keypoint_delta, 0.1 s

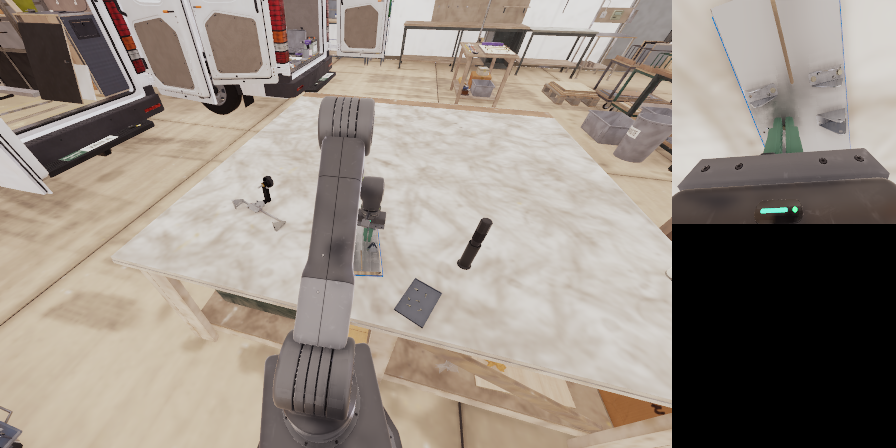R 121 701 679, 0 100 -3, -98 1 22, 5. Base. Camera 735, 0 68 73, 100 0 0

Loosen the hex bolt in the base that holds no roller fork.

R499518499495501500504501498 B500500500
